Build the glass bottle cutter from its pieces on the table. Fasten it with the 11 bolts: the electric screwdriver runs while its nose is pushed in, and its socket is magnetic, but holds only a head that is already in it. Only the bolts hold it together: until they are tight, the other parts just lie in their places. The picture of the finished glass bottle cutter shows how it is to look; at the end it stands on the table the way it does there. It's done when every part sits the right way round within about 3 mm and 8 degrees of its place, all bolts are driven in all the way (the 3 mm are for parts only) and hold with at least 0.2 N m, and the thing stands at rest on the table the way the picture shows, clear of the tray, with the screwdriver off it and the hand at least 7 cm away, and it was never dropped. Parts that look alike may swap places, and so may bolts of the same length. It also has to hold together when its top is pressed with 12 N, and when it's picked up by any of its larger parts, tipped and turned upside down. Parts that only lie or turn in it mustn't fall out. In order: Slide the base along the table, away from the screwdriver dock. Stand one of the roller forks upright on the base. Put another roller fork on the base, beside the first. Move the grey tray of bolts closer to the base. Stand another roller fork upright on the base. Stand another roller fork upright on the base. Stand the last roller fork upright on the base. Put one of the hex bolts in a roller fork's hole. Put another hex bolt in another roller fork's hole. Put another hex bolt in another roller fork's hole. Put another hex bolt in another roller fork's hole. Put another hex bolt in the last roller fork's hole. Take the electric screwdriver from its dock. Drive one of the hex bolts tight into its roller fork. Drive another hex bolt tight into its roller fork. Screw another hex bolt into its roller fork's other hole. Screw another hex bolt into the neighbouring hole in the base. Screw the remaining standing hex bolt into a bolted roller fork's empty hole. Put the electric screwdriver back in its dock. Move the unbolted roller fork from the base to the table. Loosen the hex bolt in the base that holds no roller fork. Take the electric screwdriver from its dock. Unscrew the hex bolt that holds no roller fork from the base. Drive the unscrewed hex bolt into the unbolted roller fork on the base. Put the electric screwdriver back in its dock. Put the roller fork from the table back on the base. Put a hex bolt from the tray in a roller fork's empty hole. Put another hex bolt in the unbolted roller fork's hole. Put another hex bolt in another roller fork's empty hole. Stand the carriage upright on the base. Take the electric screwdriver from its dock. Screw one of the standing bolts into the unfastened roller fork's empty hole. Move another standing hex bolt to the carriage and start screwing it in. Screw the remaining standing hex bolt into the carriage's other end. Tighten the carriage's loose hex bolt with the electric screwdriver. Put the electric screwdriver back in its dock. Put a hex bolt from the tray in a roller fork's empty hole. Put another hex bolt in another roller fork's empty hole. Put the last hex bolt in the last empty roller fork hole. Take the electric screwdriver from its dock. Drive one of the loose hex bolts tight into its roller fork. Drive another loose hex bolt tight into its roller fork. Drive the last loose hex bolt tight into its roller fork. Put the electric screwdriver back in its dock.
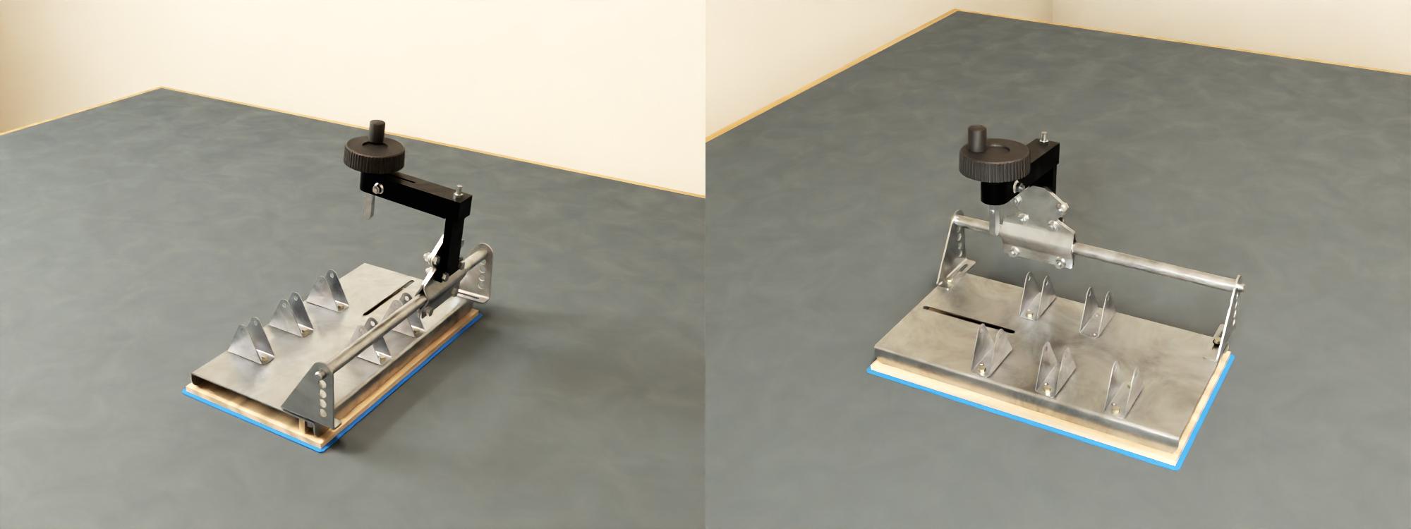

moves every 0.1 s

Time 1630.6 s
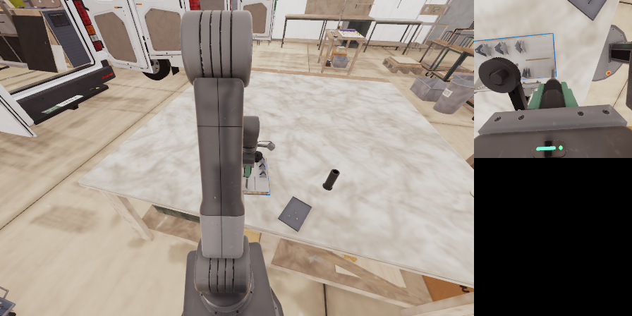C543 R511649385501600499495499400032e492519329

hold
hold
hold
hold
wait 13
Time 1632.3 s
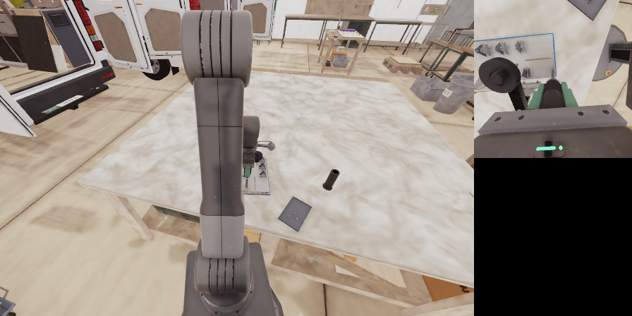C543 R511649385501600499495499400032e492519329

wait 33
R500499500
hold
R500498500
R500496500
R500494500
